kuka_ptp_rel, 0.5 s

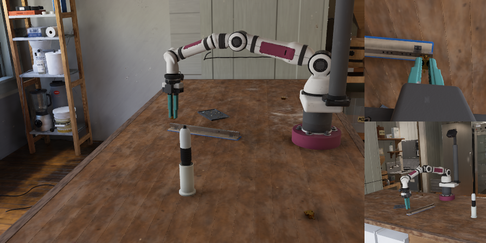R joints 11 70 39 -20 84 -110, 561 -95 61, 2 8 -100, 96 -29 0, 11. Camera 206 1356 516, 20 -93 -31, -98 -20 -4

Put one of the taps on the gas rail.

PTP_REL {A1 -0.12, A2 0.53, A3 0.54, A4 0.54, A5 -1.36, A6 0.53}
GRIP(7.2)
